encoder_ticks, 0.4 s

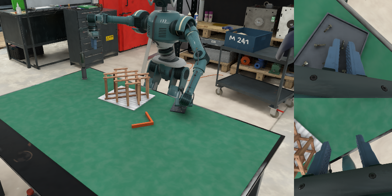R joints 93 66 -82 103 93 -100 58, 441 -340 301, 1 0 -100, -35 -94 0, 46. L joints 58 49 -102 45 128 -99 23, 329 393 18, -64 -50 -59, -61 79 -1, 13. Torso joints 433. Base. Camera 1646 1192 821, -69 -58 -44, -64 76 1
3101,2798,1114,3223,3109,914,2710,46,2713,2608,882,2557,3499,926,2313,13,433,0,0,2048

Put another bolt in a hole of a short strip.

3102,2798,1114,3223,3109,913,2710,46,2711,2607,883,2554,3499,927,2312,0,433,0,0,2048
